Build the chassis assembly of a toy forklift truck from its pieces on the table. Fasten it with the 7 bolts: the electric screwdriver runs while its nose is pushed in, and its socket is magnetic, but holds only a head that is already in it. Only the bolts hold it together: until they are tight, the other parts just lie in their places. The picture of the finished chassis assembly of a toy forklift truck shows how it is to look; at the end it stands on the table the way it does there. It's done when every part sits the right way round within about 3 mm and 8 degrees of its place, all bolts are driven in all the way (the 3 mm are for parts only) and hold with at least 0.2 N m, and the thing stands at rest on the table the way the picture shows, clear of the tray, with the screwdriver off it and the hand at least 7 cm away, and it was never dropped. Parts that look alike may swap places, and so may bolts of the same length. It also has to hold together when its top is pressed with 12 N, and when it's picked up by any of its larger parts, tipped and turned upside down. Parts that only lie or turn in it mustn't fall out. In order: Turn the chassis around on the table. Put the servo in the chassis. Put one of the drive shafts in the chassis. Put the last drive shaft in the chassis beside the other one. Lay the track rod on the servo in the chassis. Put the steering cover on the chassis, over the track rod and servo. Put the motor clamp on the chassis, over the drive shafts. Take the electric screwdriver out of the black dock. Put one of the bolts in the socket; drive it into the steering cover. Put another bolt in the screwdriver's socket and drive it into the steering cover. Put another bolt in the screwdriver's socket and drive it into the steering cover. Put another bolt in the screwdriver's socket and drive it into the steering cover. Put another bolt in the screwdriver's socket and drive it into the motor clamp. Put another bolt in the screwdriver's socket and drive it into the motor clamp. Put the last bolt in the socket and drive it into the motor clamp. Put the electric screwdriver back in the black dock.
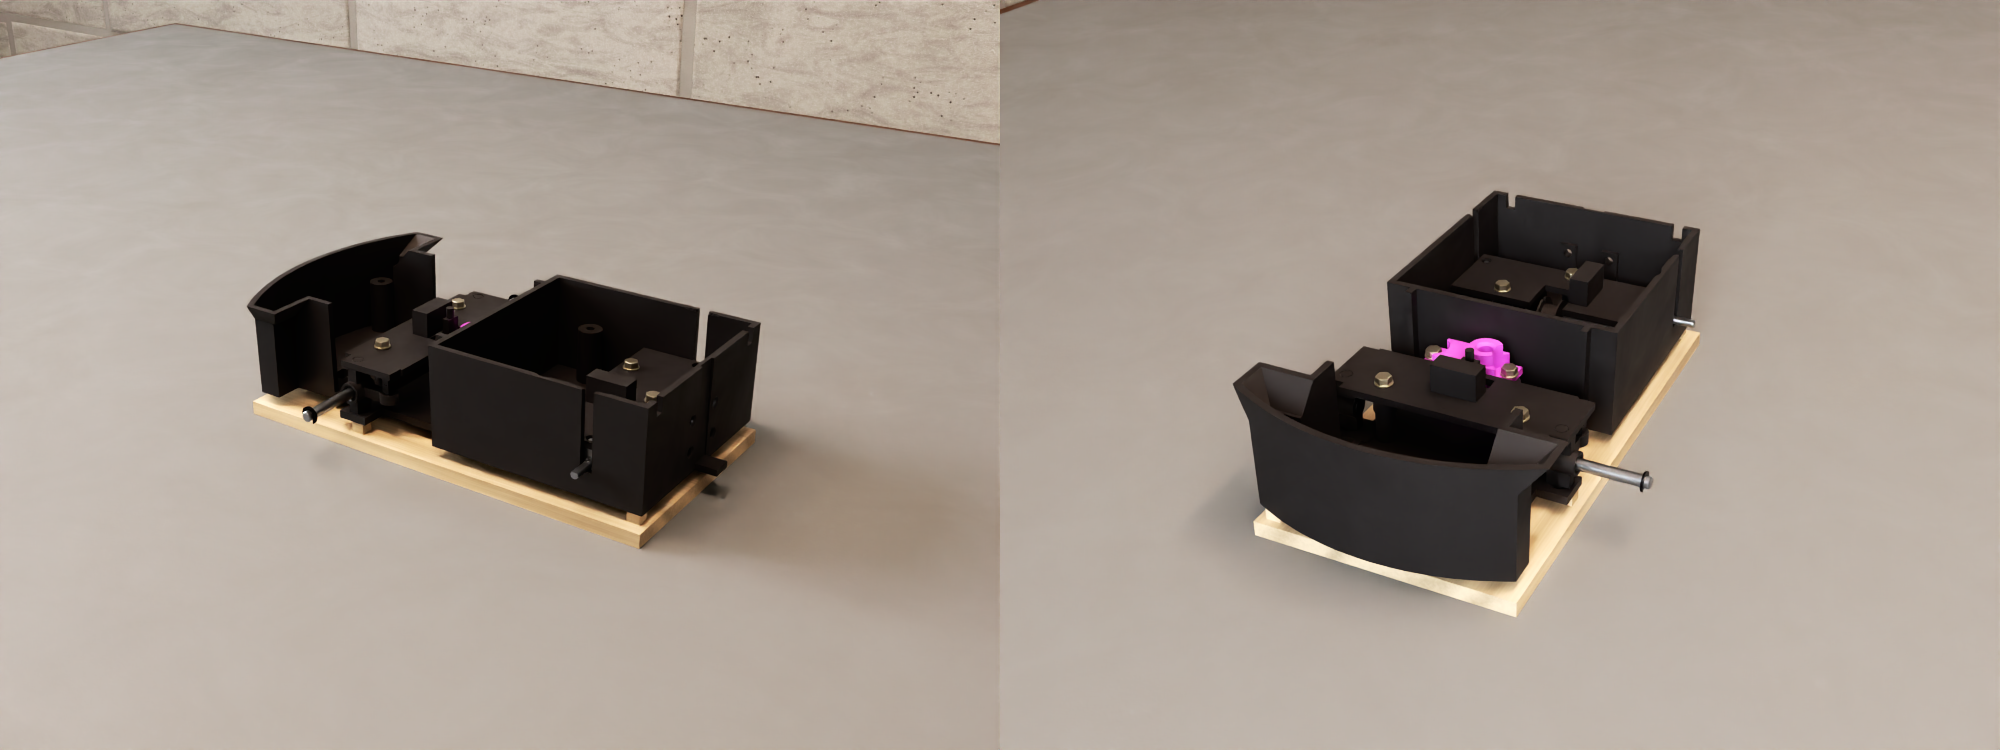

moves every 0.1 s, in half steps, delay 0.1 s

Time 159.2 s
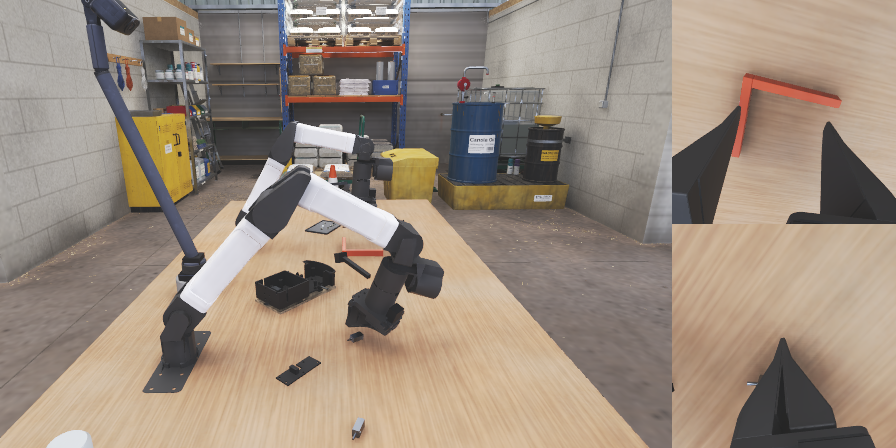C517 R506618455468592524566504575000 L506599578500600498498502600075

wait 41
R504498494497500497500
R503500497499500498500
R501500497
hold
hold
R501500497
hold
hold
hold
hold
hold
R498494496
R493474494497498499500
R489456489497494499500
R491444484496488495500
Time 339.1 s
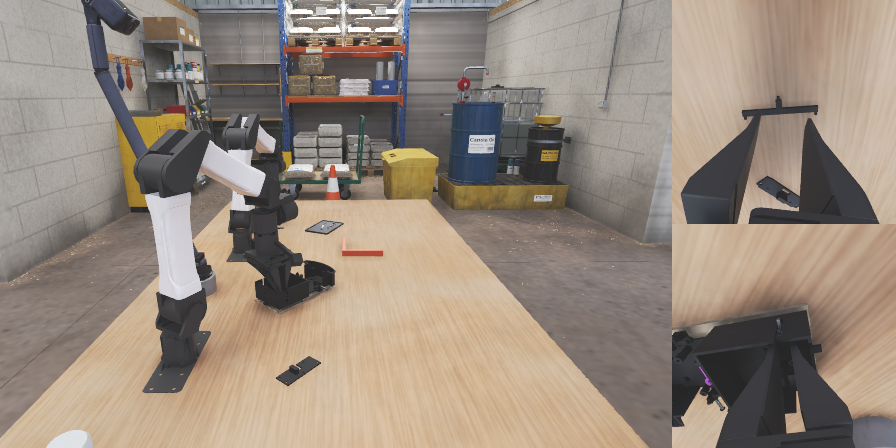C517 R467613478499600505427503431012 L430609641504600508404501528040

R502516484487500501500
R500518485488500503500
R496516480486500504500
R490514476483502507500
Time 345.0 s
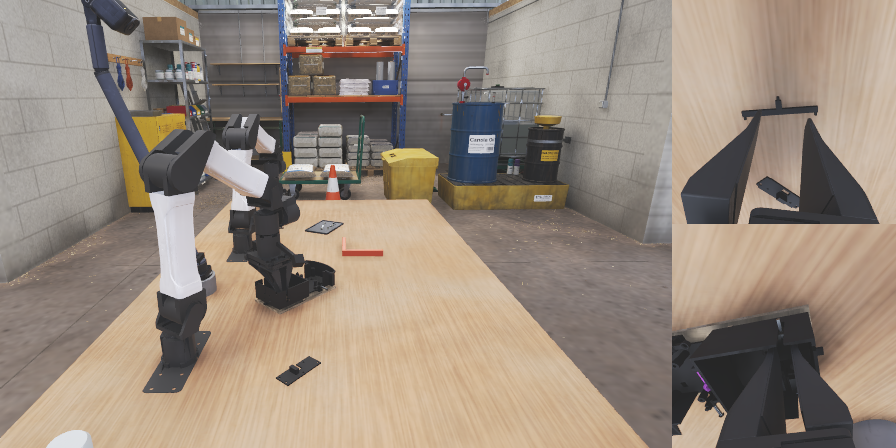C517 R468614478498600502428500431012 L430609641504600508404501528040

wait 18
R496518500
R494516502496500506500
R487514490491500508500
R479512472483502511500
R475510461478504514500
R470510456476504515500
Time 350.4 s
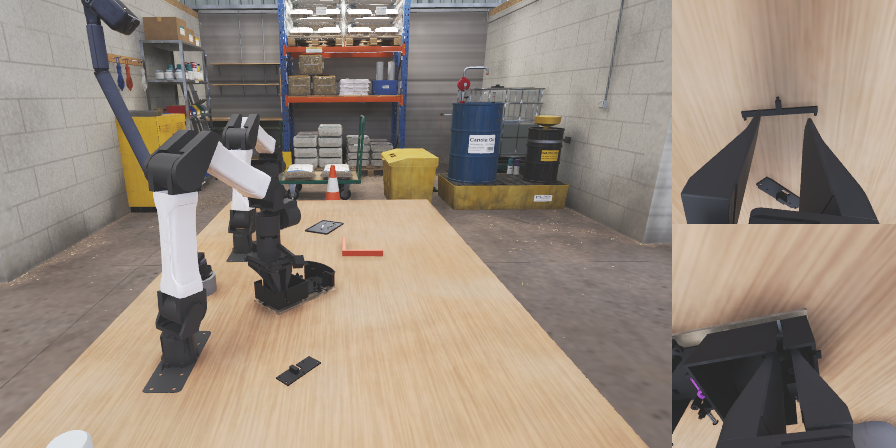C517 R467615477495600499428496431012 L430609641504600508404501528040

R498500501
R497500499
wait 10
R495494498
R490478491499500503500
R485458489498500505500
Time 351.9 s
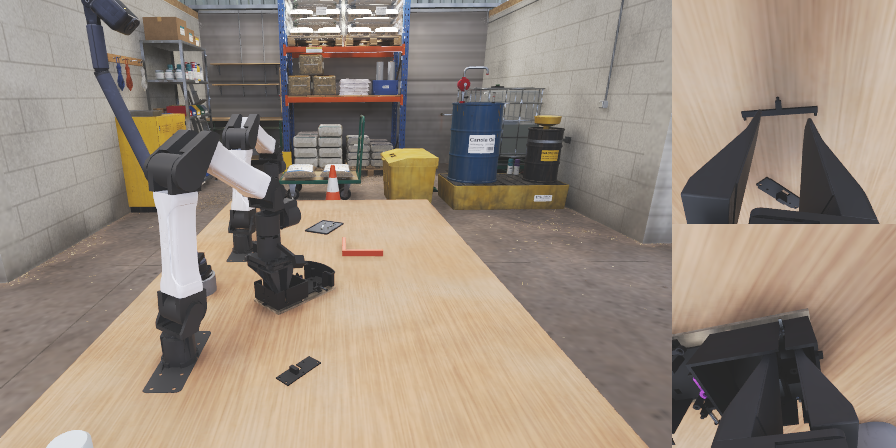C517 R467615477496600499428496431017 L430609641504600508404501528040

R488438498502500504500
R497426512509500501500
R497434514
hold
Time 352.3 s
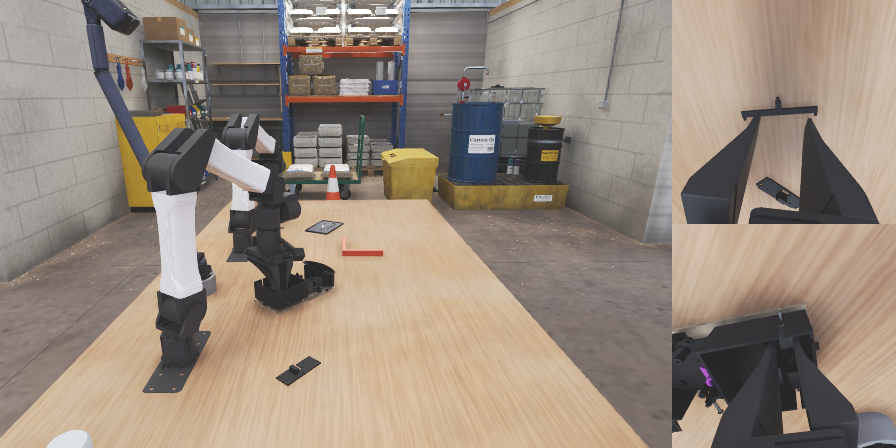C517 R467610478496600499428496431017 L430609641504600508404501528040

hold
hold
hold
hold
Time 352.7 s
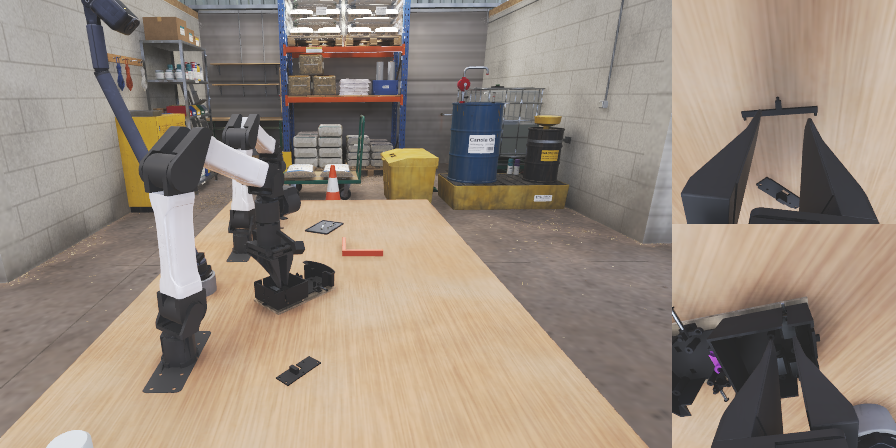C517 R467607478496600500428497431017 L430609641504600508404501528040

hold
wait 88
R493486503505502502500 L498510505500504500500
R501482491502518499500 L502512504501522502500
R510476478501536497500 L506516504501544502500
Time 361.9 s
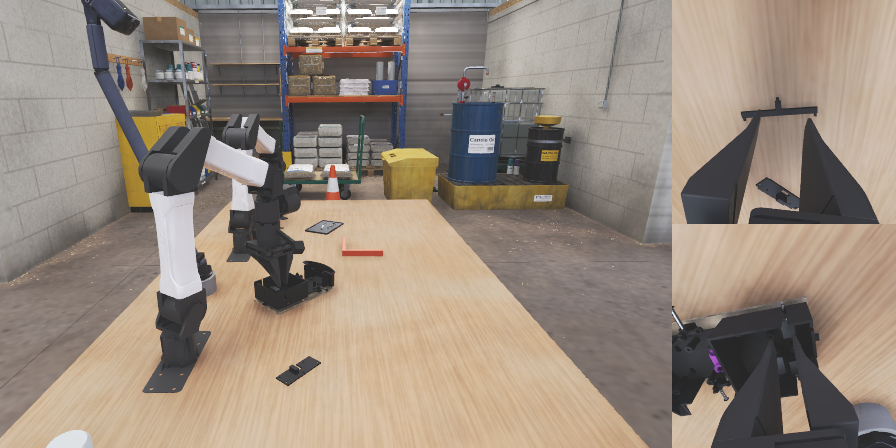C517 R467607478496600500428497431017 L430609641504600508404501528040

R524470464502558495500 L511520506501566502500
R540462451504576494500 L517524508501582502494
R549458442505586491500 L522526510501592502500
R551456437506592489500 L524528511501598502500
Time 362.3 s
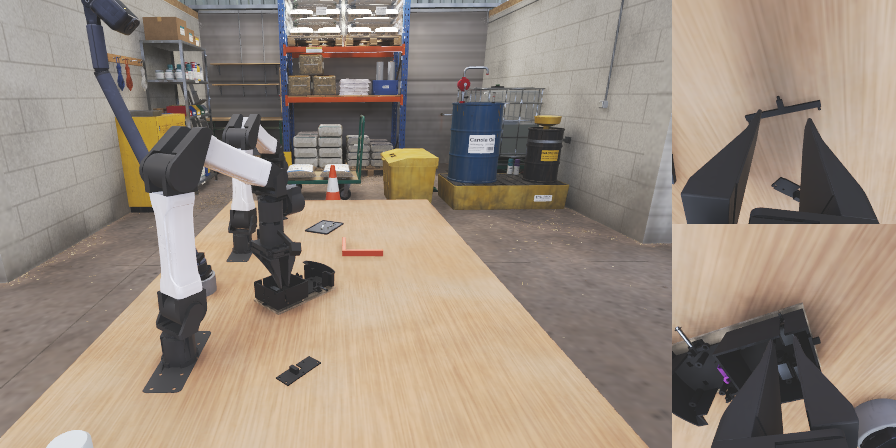C517 R469606474496600500417497445017 L431609641504600508412500547038

R548458434506592489500 L528524514503600501494
R543460432504594490509 L530522515503602501500
R538460432504594490500 L534522518503602501494
R535460433504594490514 L536524519503600501500
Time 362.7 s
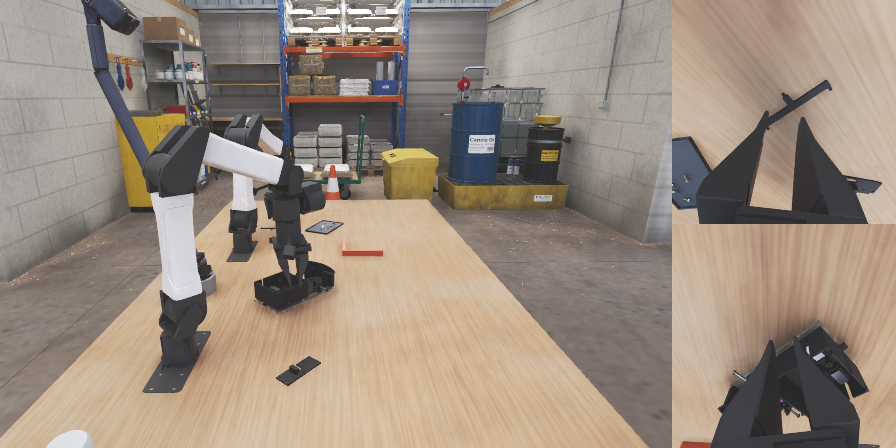C517 R477603465500600503401500484026 L434611643505600507439497579028

R532460432504594490500 L539524516503596501497
R531460430504594490500 L541524511501588502500
R529462429504594490500 L538522508500574500500
R526462428504594490500 L533522506499556498500
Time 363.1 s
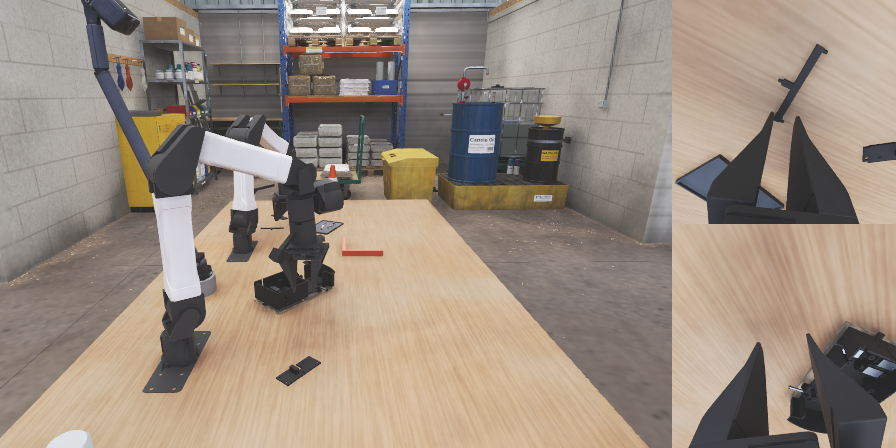C517 R483600456504600504404502527040 L439612644506600507477494597019

R529464429506594489500 L524520505497538499500
R531466430507594486500 L516520502
R536466431508594483500 L513518499497516497500
R541468433509592481500
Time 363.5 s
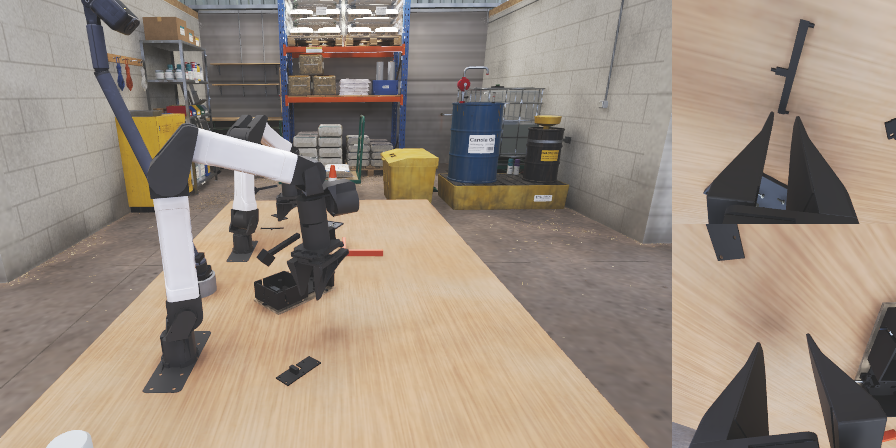C517 R487598444509600504427503569040 L442613645506600507499494600019

R541468433508594479500
R540468431508594477500
R538468430508592477500
R534468427508592477500
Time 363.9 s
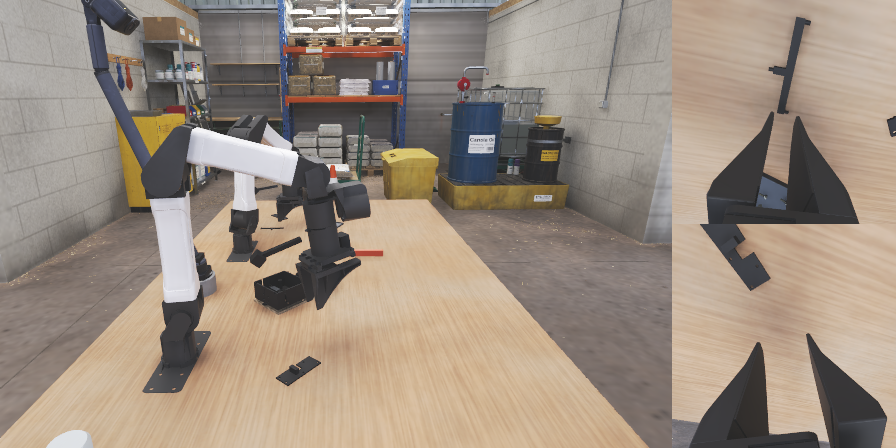C517 R490597435512599503457502590040 L442613646507600507501493600019

R533470423506588478500
R529472425506582478500
R525474435502568480500
R523474447500554480500
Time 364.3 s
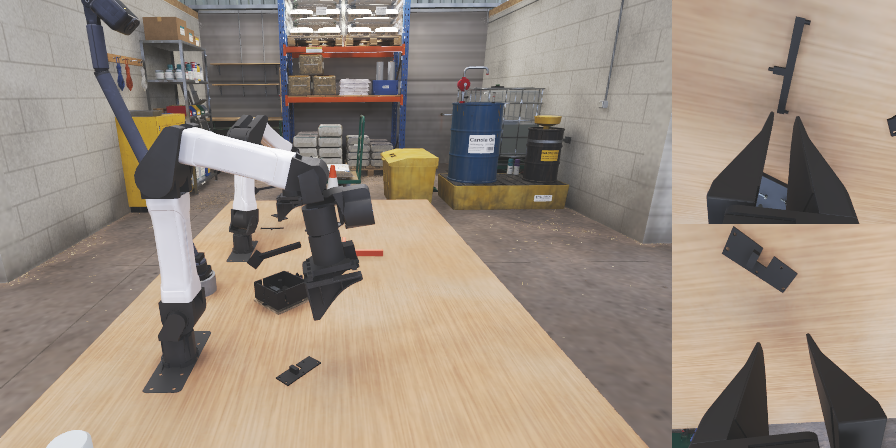C517 R492596423517599500502500600040 L442613646507600507501493600019

R522474465499536483500
hold
hold
hold
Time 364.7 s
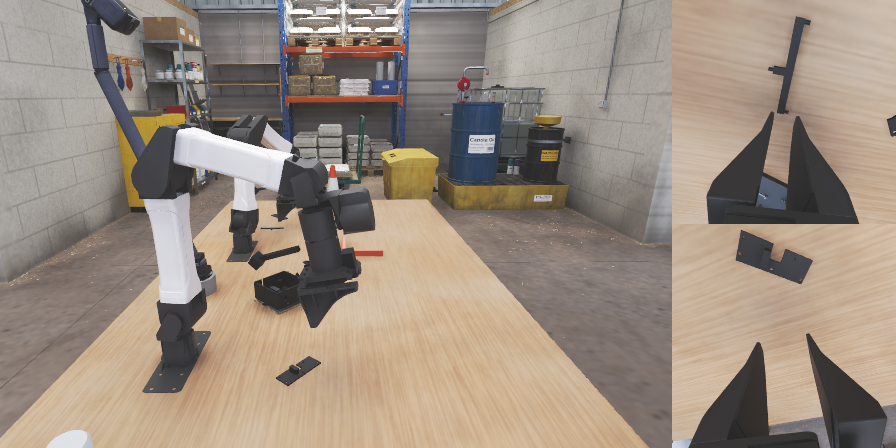C517 R492595418518598498518499598040 L442613646507600507501493600019

hold
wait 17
L508516499
L509522505501500497500
L508530509503496497500
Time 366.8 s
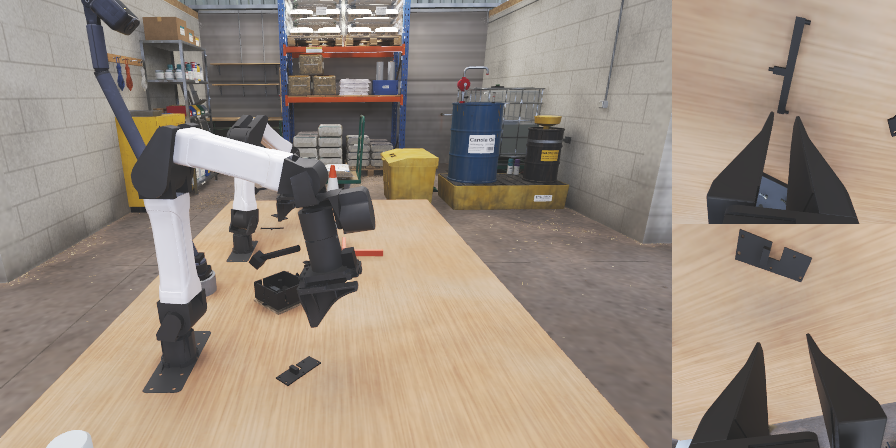C517 R492595418518598498519499598040 L442613646507600507501493600019

L509544505
L506554498499496498500
L503556492497496499500
L504550490496498500500
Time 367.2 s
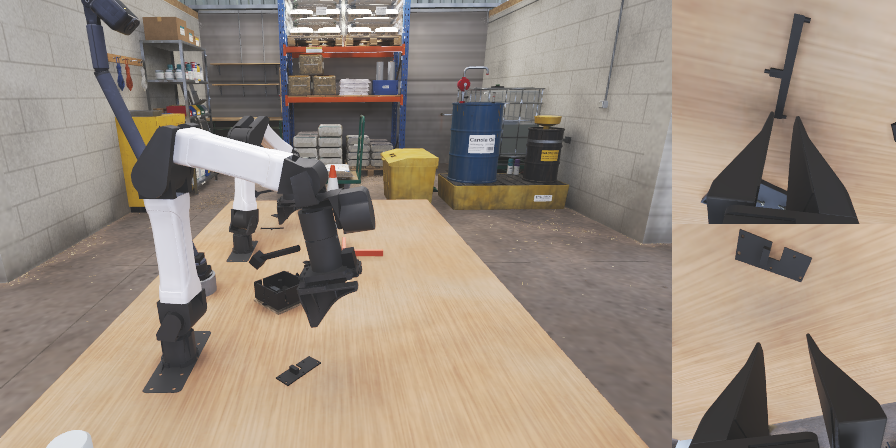C517 R492595418518598498519499598040 L442617646507599508500492600019

L506538493
L508528494
hold
hold
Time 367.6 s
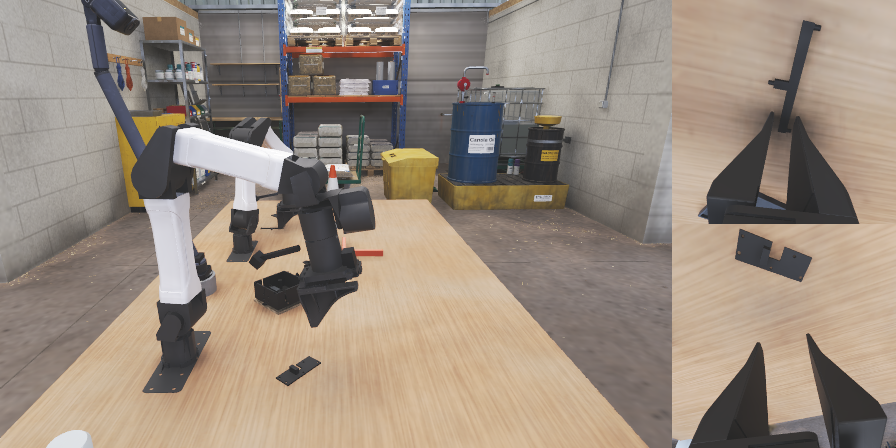C517 R492595418518598498519499598040 L441620645507600507499493600019

hold
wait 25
L507514497499500498497
L505504502
L503498503501500497497
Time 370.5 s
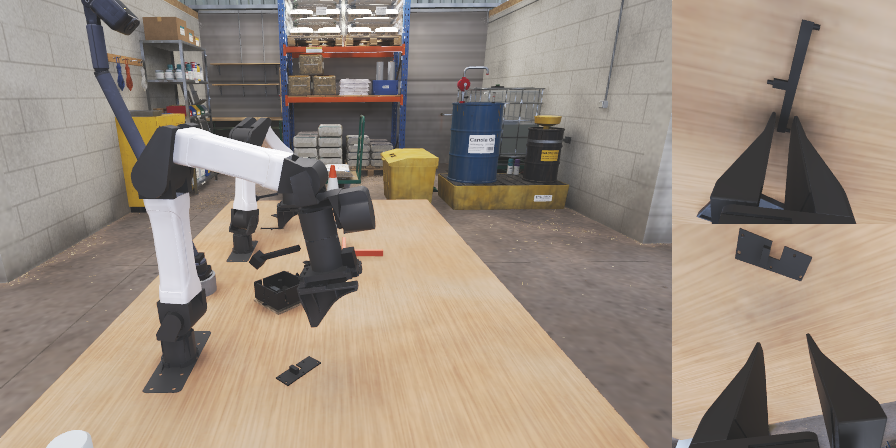C517 R492595418519598498519499598040 L442620645506600507499493600016

L503496503
L503496501499500498497
hold
L503498501499500498497
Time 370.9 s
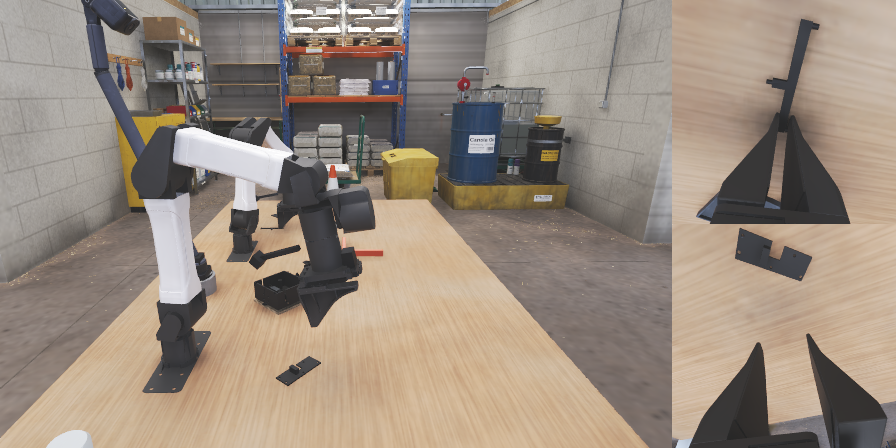C517 R492595418519598498519499598040 L441620646506600507499493600010

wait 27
R519480494496504486500 L506494499
R532484515500490485500 L509482492498498494500
R548486541505474481500 L516466482494496492500
R562486574508458477500 L534452473492494486500
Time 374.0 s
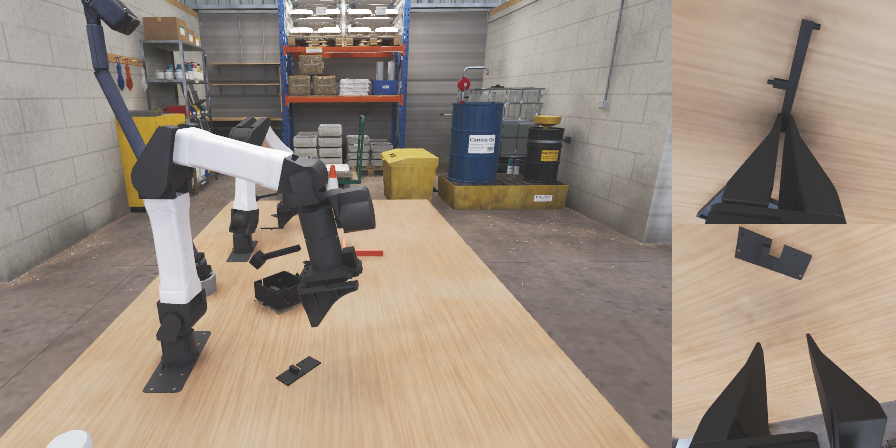C517 R493595419519598498518498598040 L441620645506600507499493600006

R572486602509446475500 L558438467491496480500
R570482624510438472500 L588428461491498473500
R562482637512436471494 L610430451487502471500
R552482643512436473500 L619444437479504472500
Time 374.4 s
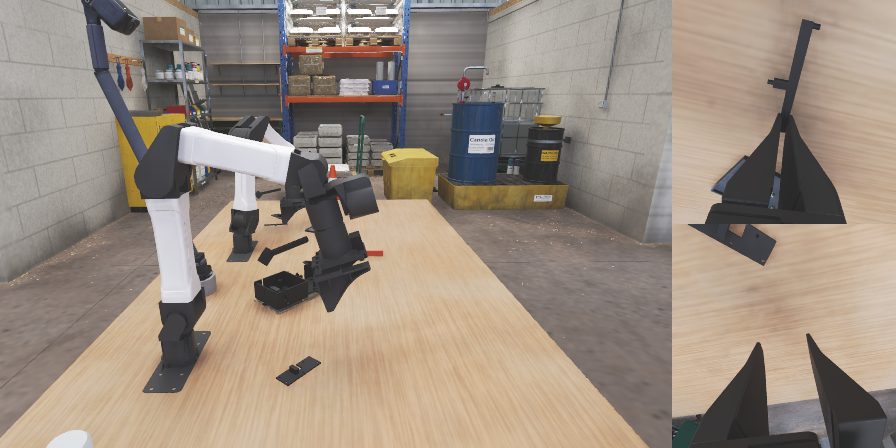C517 R499593434528596507491495599034 L450613641514599503500497600006

R544478644512438473494 L623458422469504474500
R538474647512438473500 L620462410466504475500
R534472646515438474494 L615466403462504477500
R523472647515440474500 L610468395459504480500
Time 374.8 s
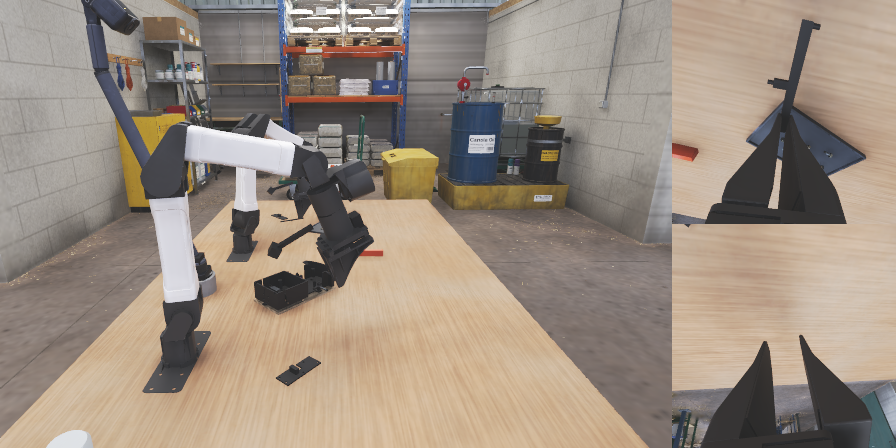C517 R502591452533593518466494594022 L466608633524597495505504600006

R513474644516440476495 L604466386458504483500
R500472643516440476500 L598462382459506485500
R491468643517440478500 L593462380458506488500
R486466645517442478500 L586464375457506490500
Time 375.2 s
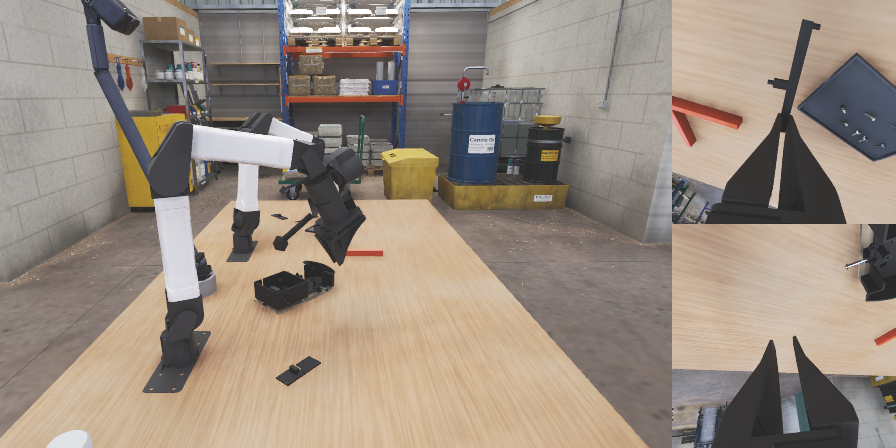C517 R501588471534588532441493580017 L481603619532593480512517598006

R480464648517442480500 L580464371455506495500
R476466647519442479500 L573468365454508498500
R469468641519444479500 L565468362454508500500
R459468635520444481500 L555468359453508502500
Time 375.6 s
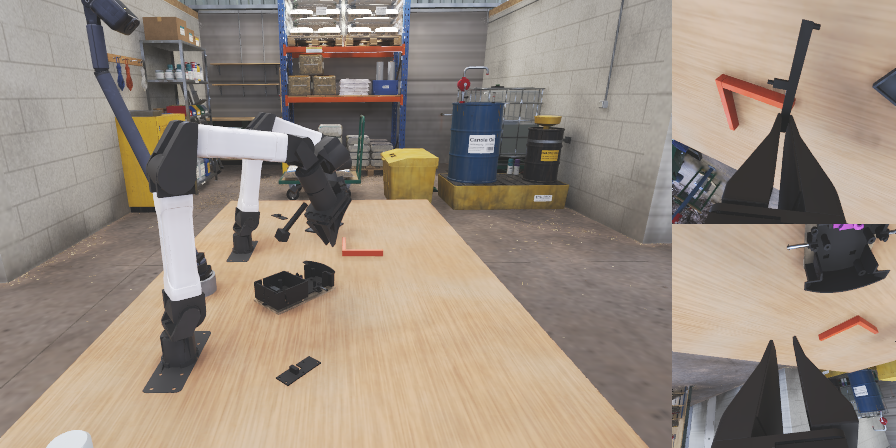C517 R495583492530583547419495559017 L493598600533586461521534592006

R451466631518444481500 L546464357452508505500
R445464626519446483500 L537464356454510509500
R441466616519450483500 L530462355455510511500
R446472597516458487500 L518460353453512513500
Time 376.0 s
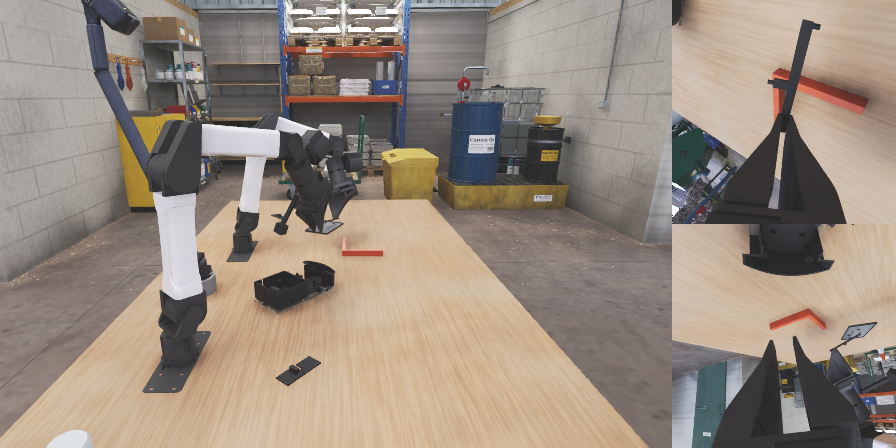C517 R485580508522578559407498537017 L499594580529578444527549583006

R458478576513466490500 L511458352454512515500
R478480555 L509458353454514515500
R493484540 L511458352456516514500
L504460351458518518500
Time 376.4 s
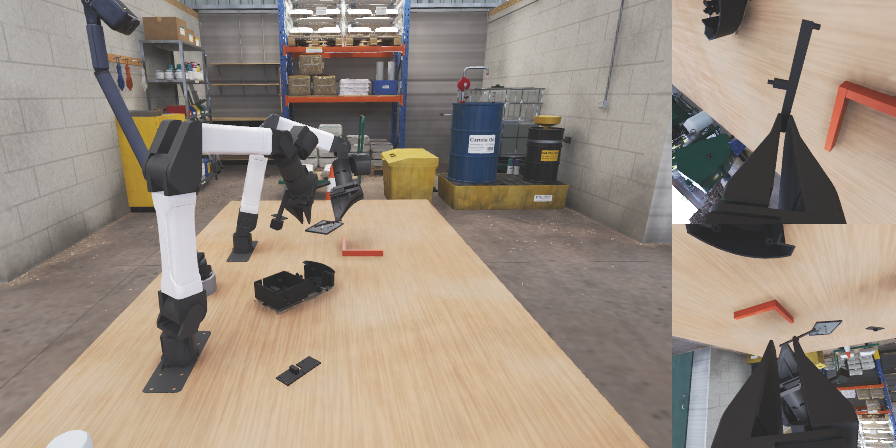C517 R480578514517576563404499527017 L500590560520568429532564570006

L495460350458518520500
R502492525507492497500 L488458353459520522500
L478460357460520523500
L465470365464522528500
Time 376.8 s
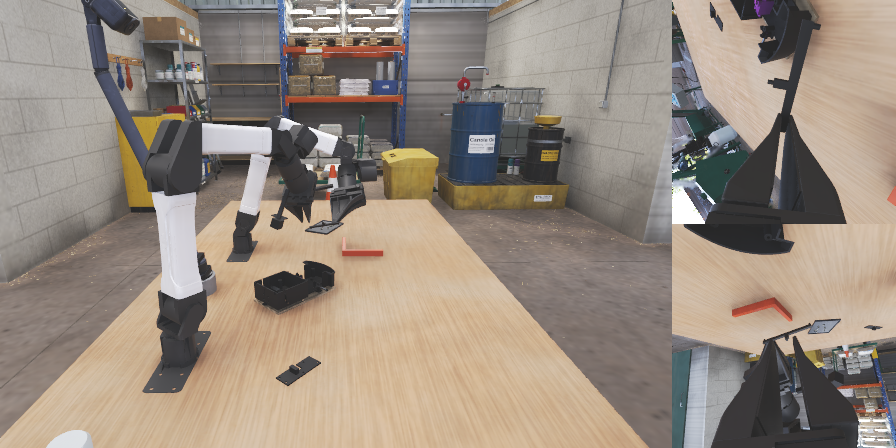C517 R480578515517575563404499526017 L497586541506559419532575557006

L449484376468522533500
L450496397474520531500
L457504420481516528500
L473508451487510521500
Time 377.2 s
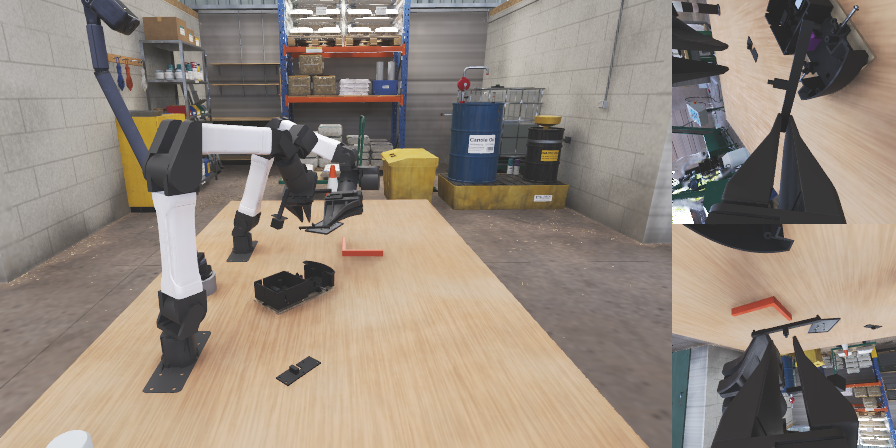C517 R480577515517575564403499526017 L490584524489548413529585544006

L486510471
hold
hold
hold
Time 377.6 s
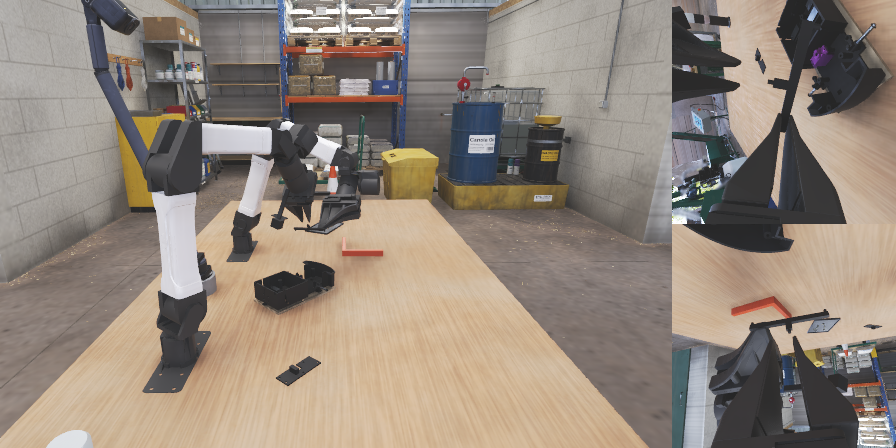C517 R480577515517575564403499526017 L488583520485545412526588540006

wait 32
R505500522506496498500
R509512520504504498500
R510522524501508497500
R511532530
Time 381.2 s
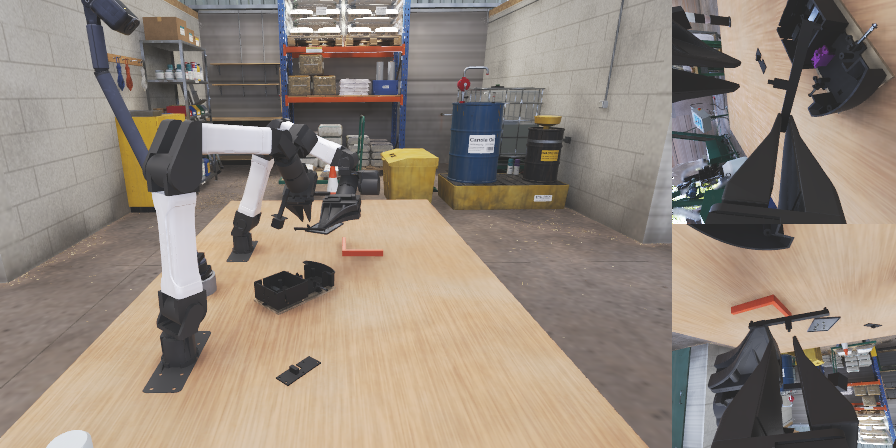C517 R480577516517574565404500526017 L487584520483546413529587540006

R507544532498506501500
R505550533
R505550528
R505542528
